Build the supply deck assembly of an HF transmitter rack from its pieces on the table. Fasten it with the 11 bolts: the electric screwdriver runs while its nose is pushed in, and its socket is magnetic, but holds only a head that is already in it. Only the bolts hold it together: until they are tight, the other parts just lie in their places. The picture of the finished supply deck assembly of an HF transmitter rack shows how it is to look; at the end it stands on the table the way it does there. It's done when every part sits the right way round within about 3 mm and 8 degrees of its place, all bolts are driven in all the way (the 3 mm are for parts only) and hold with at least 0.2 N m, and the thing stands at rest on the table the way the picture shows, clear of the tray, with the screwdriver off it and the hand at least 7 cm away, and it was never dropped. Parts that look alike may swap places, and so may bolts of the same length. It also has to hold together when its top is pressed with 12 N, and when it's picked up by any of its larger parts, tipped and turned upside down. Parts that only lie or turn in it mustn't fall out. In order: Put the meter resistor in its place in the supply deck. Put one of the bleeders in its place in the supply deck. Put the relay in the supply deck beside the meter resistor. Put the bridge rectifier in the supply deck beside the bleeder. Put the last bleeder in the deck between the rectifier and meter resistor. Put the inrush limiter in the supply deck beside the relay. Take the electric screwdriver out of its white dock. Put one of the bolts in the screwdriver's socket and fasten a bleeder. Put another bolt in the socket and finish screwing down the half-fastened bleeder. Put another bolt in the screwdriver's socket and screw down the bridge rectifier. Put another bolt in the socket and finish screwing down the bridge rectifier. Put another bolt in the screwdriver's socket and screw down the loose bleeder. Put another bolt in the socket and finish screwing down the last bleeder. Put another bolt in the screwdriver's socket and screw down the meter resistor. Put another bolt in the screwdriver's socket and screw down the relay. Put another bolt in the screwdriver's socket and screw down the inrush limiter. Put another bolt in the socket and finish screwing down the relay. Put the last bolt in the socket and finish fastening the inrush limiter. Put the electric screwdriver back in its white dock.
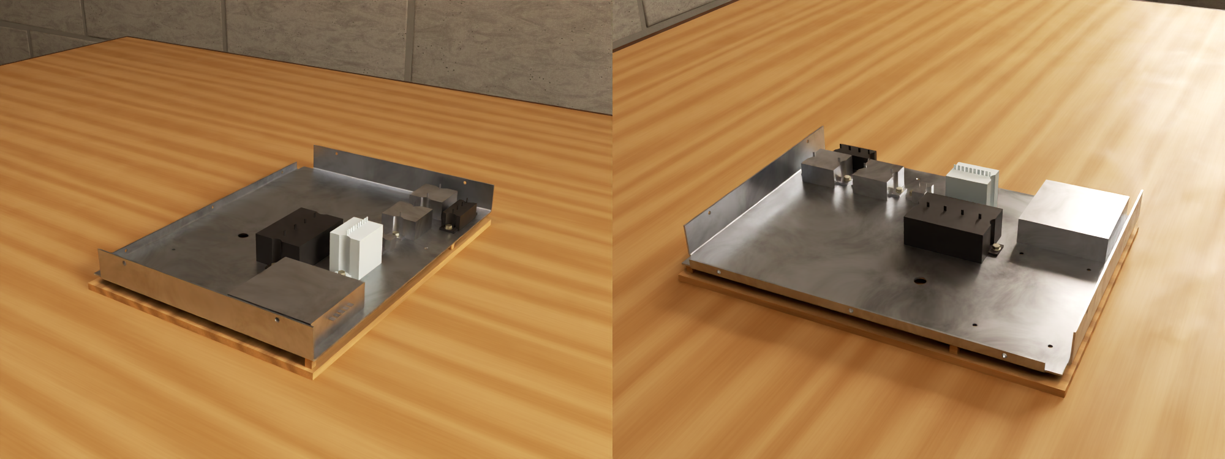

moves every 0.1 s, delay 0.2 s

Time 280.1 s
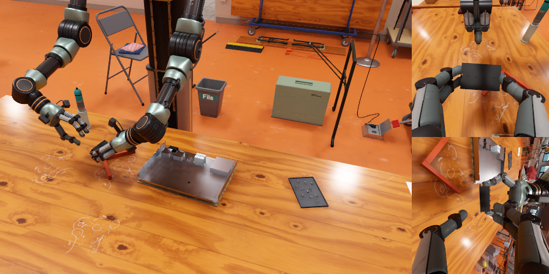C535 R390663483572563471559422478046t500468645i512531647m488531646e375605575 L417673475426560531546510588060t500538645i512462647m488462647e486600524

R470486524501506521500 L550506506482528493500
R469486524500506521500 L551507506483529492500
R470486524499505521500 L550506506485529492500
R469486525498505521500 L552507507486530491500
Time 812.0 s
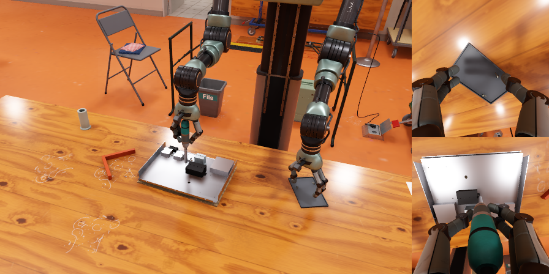C535 R484670489496600500408496538019t500482645i512520646m488515646e512605565 L587697458507600493435510576076t500547645i512455647m488454647e612604528

hold
hold
hold
hold
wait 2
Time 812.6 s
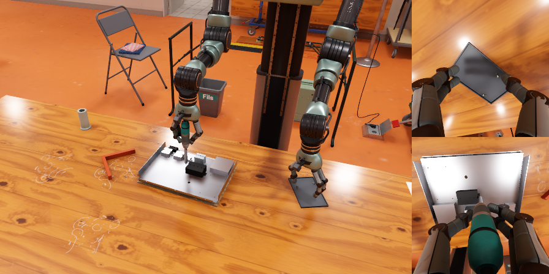C535 R484670489496600499408496538019t500482645i512520646m488515646e512605565 L587697458507600493435510576076t500547645i512455647m488454647e612604528

hold
hold
hold
hold
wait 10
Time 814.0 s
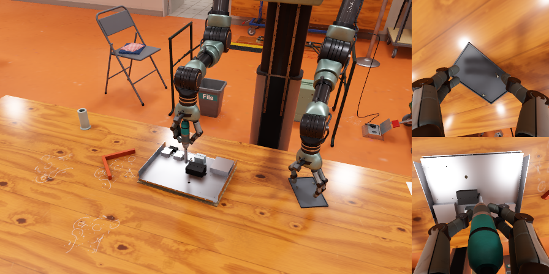C535 R484670489496600499408496538019t500482645i512520646m488515646e512605565 L587697458507600493435510576076t500547645i512455647m488454647e612604528

hold
hold
hold
hold
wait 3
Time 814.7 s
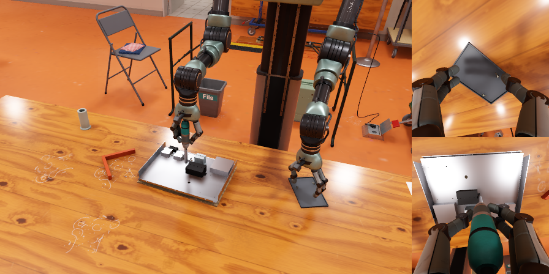C535 R484670489496600499408496538019t500482645i512520646m488515646e512605565 L587697458507600493435510576076t500547645i512455647m488454647e612604528

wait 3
R500499501499500500500
R500500501
R500502501
R502503500
R503503499
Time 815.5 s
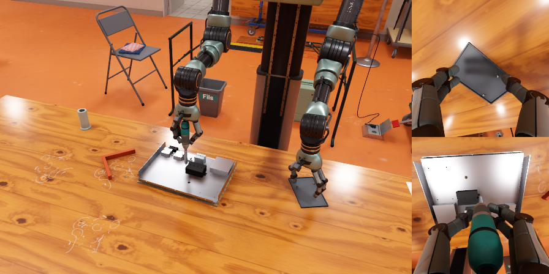C535 R484671489496600499408497538019t500482645i512520646m488515646e511605565 L587697458507600493435510576076t500547645i512455647m488454647e612604528

R502503500
R501503501
R501503501
hold
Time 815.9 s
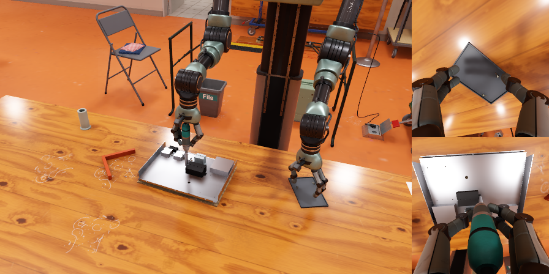C535 R484673489496600499408497538019t500482645i512520646m488515646e512605565 L587697458507600493435510576076t500547645i512455647m488454647e612604528

hold
R500499501
hold
hold
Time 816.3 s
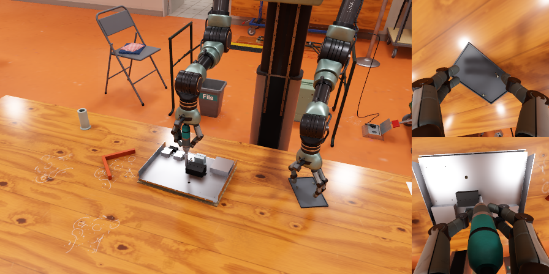C535 R484674489496600499408497538019t500482645i512520646m488515646e512605564 L587697458507600493435510576076t500547645i512455647m488454647e612604528

hold
hold
R501498501
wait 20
R501498501
hold
hold
R501499500
hold
R501499500
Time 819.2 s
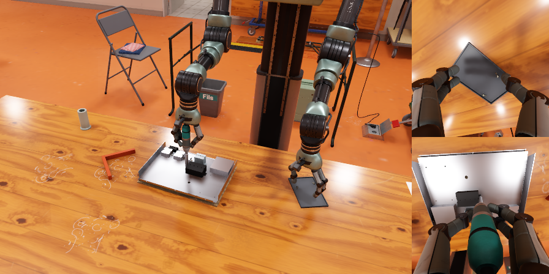C535 R484674489496600499408497538019t500482645i512520646m488515646e512605564 L587697458507600493435510576076t500547645i512455647m488454647e612604528

R501500501
R501500501
R501500501
R501500501
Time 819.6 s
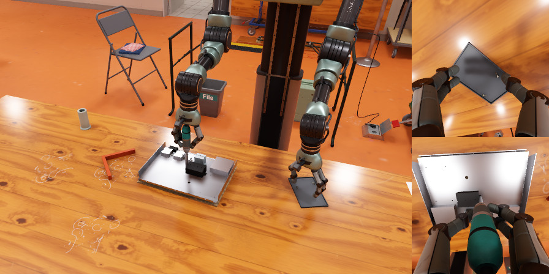C535 R484675488496600499408497538019t500482645i512520646m488515646e512605564 L587697458507600493435510576076t500547645i512455647m488454647e612604528

R501501501
hold
R500500501
hold
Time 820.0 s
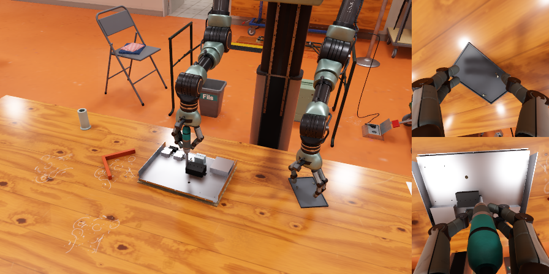C535 R485676488496600499408497538019t500482645i512520646m488515646e512605564 L587697458507600493435510576076t500547645i512455647m488454647e612604528

hold
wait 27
R501501501
R501503501
R501504502
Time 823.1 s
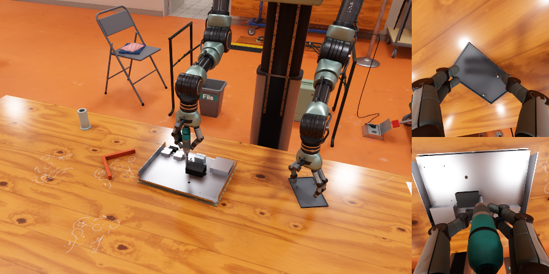C535 R484676488496600499408497538019t500482645i512520646m488515646e512605564 L587697458507600493435510576076t500547645i512455647m488454647e612604528

R501504502
R501504502
R501504502m500486494 L500499500
R501505502
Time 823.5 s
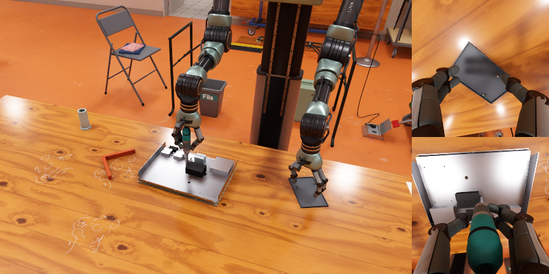C535 R485677488496600498408497538018t500482645i512520646m488515646e512605564 L587697458507600493435510576076t500547645i512455647m488454647e612604528

R501505503
R500504503i500476490
Rm500486495
R500505502
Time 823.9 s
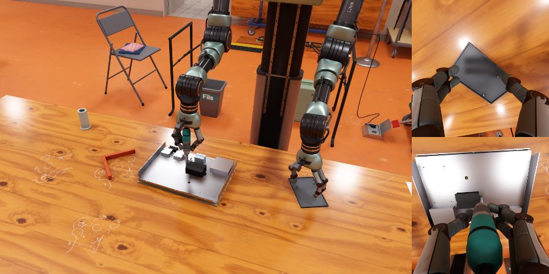C535 R485677488496600498408497538018t500482645i512520646m488515645e512605564 L587697458507600493435510576076t500547645i512455647m488454647e612604528

R501505501
hold
R502505503
hold
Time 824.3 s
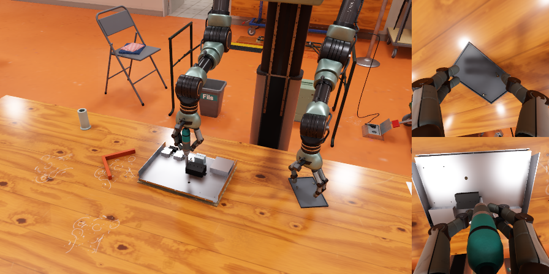C535 R484678488496600498408497538018t500482645i512520646m488515645e512604563 L587697458507600493435510576076t500547645i512455647m488454647e612604528

R501505504
R500505503i500475490
hold
R500505502
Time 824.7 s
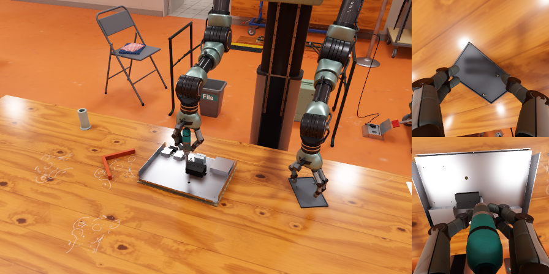C535 R485678488496600498408497538018t500482645i512520646m488515645e512605563 L587697458507600493435510576076t500547645i512455647m488454647e612604528

hold
R501505502
R501506503
hold
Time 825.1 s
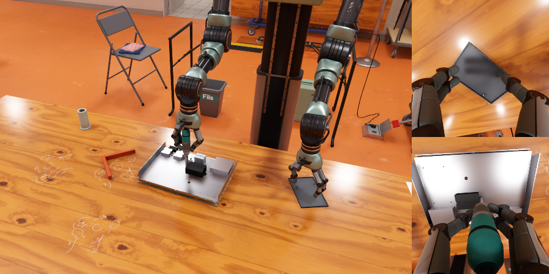C535 R484678488496600498408497538018t500482645i512520646m488515645e511604563 L587697458507600493435510576076t500547645i512455647m488454647e612604528

R501505504
hold
hold
hold
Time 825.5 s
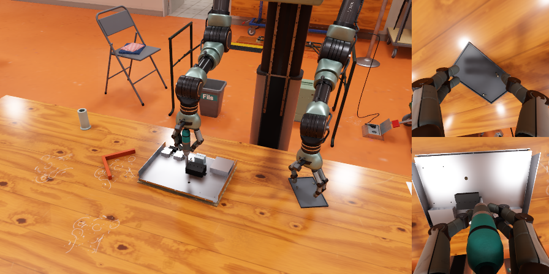C535 R484678488496600498408497538018t500482645i512520646m488515645e511604563 L587697458507600493435510576076t500547645i512455647m488454647e612604528

R501505503
hold
R501505503
hold
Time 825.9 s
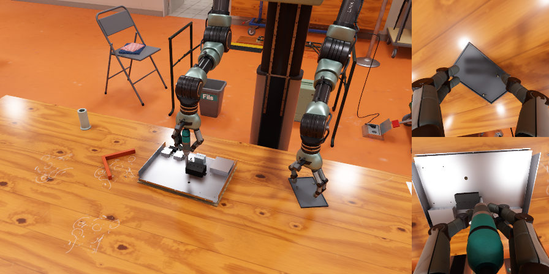C535 R484678488496600498408497538018t500482645i512520646m488515645e511605563 L587697458507600493435510576076t500547645i512455647m488454647e612604528

R501506503
hold
Ri500474489m500487495
hold
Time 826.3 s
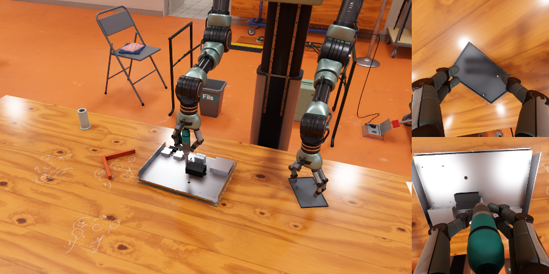C535 R484679488496600498407497538018t500483644i512521646m488515645e511605563 L587697458507600493435510576076t500547645i512455647m488454647e612604528

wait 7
R501505503
R501502503
R501499503
R501497502
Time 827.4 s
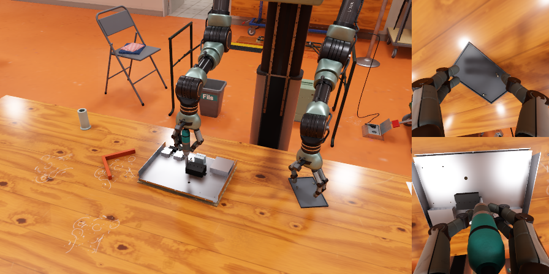C535 R484678488495600498408497538018t500483644i512521646m488515645e511605563 L587697458507600493435510576076t500547645i512455647m488454647e612604528

R501496502
R501495502
R501493502
R501493501
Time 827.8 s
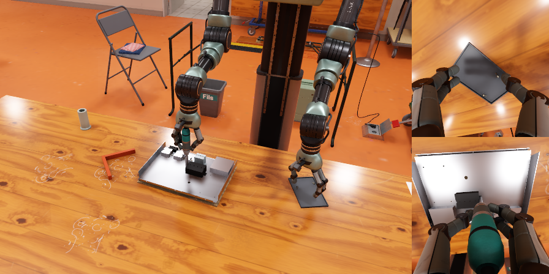C535 R484677488496600499408497538018t500482645i512520646m488515646e512605564 L587697458507600493435510576076t500547645i512455647m488454647e612604528

hold
hold
hold
hold
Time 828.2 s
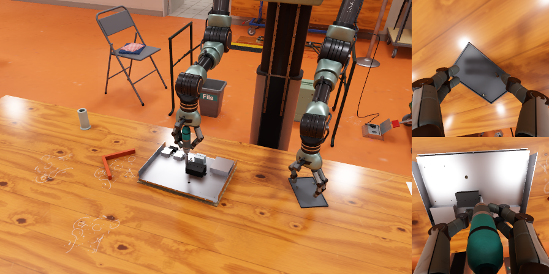C535 R485676489496600499408497538018t500482645i512520646m488515645e512605564 L587697458507600493435510576076t500547645i512455647m488454647e612604528

hold
hold
hold
hold
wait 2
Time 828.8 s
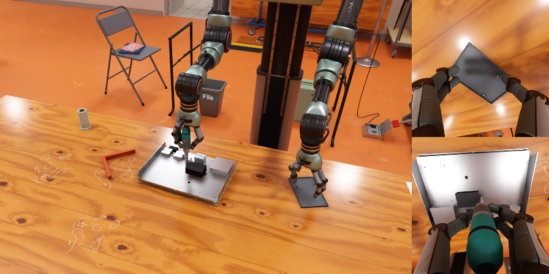C535 R484676488496600499408497538018t500482645i512520646m488515645e512605564 L587697458507600493435510576076t500547645i512455647m488454647e612604528

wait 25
Rm500488496
hold
hold
hold
hold
hold
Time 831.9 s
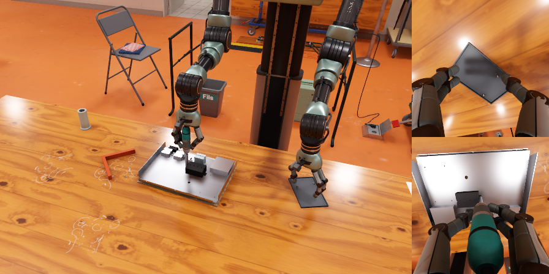C535 R484676488496600499408497538018t500482645i512520646m488515646e512605564 L587697458507600493435510576076t500547645i512455647m488454647e612604528

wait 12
R501497501 L501500501
R501494501 L501503502
R501491501 L501507502
R501490501 L501509502
R500490501 L502508501
R500490501m500487495 L504506502
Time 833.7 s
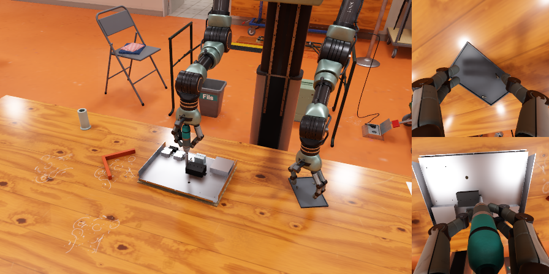C535 R485673489496600499408497538018t500482645i512520646m488515646e512605564 L587700458507600493435510576076t500547645i512455647m488454647e612603527

R501490501 L507505502
R501490501 L509503502
R501490501 L510501502
R501490501 L510500503
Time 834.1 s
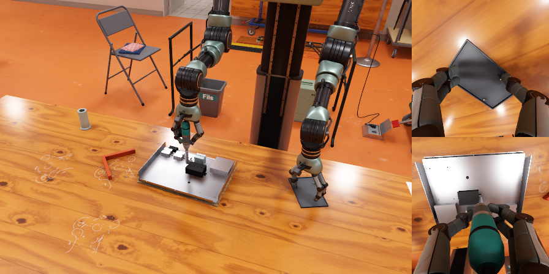C535 R485670488496600499408497538018t500482645i512520646m488515646e512605565 L589702458507600493435510576076t500547645i512455647m488454647e613603526

R500490501 L507496502
R500490501 L503492501
R500490501 L500490501
R501490501 L499490501
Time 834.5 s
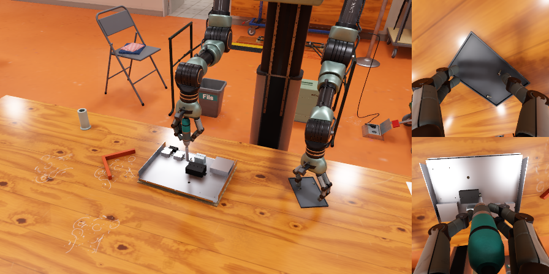C535 R485666489496600499408497538018t500482645i512520646m488515646e512605565 L592701459507600493435510576076t500547645i512455647m488454647e615604528

R501490501 L499490501
L500493501
L500497501
hold
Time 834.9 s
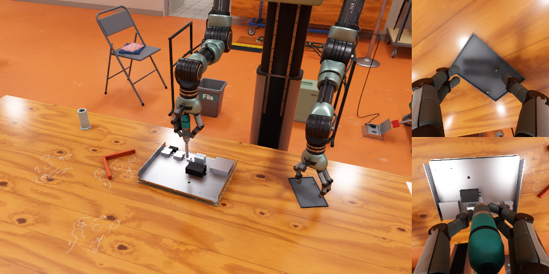C535 R485663489496600499408497538018t500482645i512520646m488515646e513605565 L592697459507600493436510576076t500547645i512455647m488454647e615605530

hold
R500498501
hold
hold
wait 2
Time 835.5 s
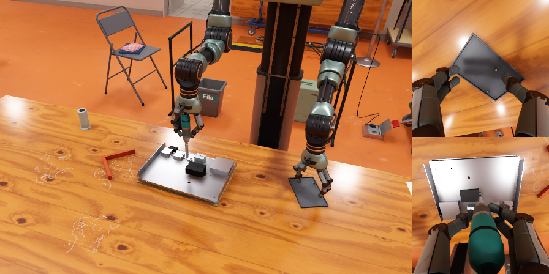C535 R485663489496600499408497538018t500482645i512520646m488515646e513605565 L592697459507600493435510576076t500547645i512455647m488454647e615605530

hold
hold
hold
hold
hold
Ri500473488
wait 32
Rt500524489
hold
hold
hold
hold
hold
hold
hold
hold
hold
hold
hold
hold
hold
hold
L501502501
L502506502
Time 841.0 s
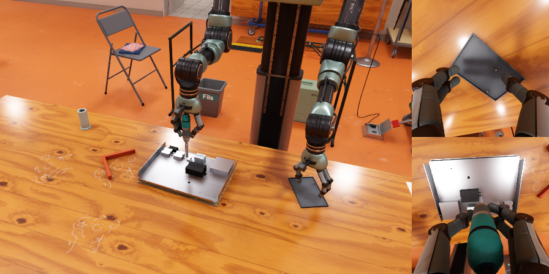C535 R485663489496600499408497538018t500482645i512520646m488514646e512605565 L592697459507600493435510576076t500547645i512455647m488454647e615605530

L503508502
L503508502
L502506500
L502505498
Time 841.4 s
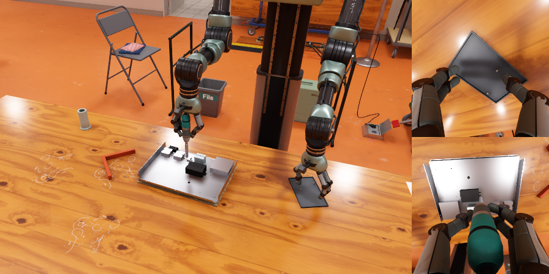C535 R485663489496600499408497538018t500482645i512520646m488514646e512605565 L593700459507600493435510576076t500547645i512455647m488454647e615605529

L503503495
L503500493
L502497491
L502497493
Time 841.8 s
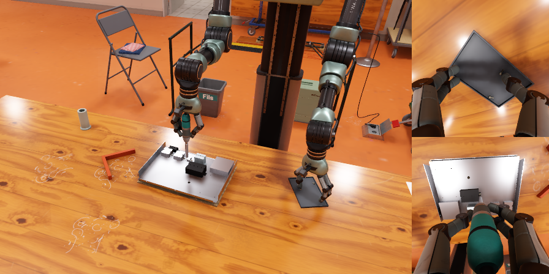C535 R485663489496600499408497538018t500482645i512520646m488514646e512605565 L593703457507600493435510576076t500547645i512455647m488454647e615603525

L502494497
L501490501
L500489503
L499489503
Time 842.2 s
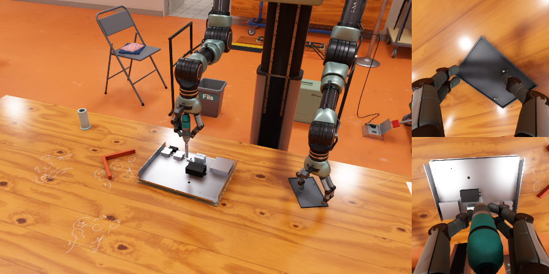C535 R485663488496600499408497538018t500482645i512520646m488514646e513605565 L594700455507600493436510576076t500547645i512455647m488454647e616603524

L500492502
hold
hold
hold
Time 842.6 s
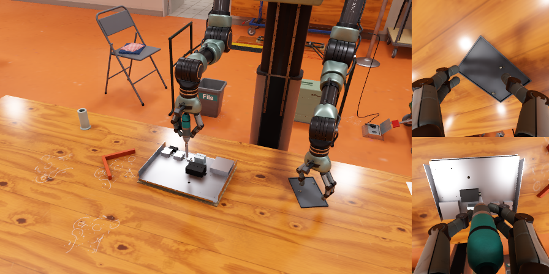C535 R485663489496600499408497538018t500482645i512520646m488514646e513605565 L594697456507600493435510576076t500547645i512455647m488454647e616604527

hold
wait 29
L497498499
L492498496
L489497495500500501500
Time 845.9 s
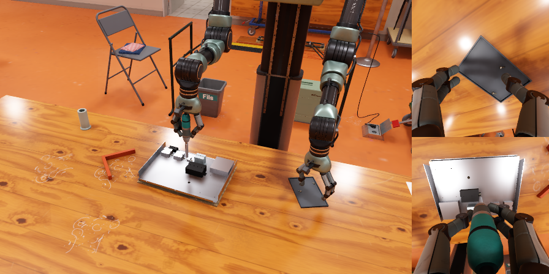C535 R485663489496600499408497538018t500482645i512520646m488514646e512605565 L594697455507600493435510576076t500547645i512455647m488454647e616604526

L489497495
L493498497
hold
hold
